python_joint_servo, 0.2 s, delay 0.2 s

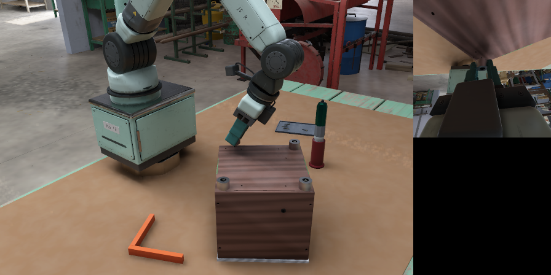R joints 5 38 9 102 -12 69 -5, 386 -44 226, -46 -13 -88, 26 -97 0, 25. Camera 890 -694 634, -61 66 -45, 75 66 -4
arm.servo_j([0.084, 0.664, 0.152, 1.785, -0.203, 1.203, -0.080])
arm.gripper.move(0.025)

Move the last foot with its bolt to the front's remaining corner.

arm.servo_j([0.088, 0.658, 0.151, 1.799, -0.205, 1.195, -0.082])
arm.gripper.move(0.000)
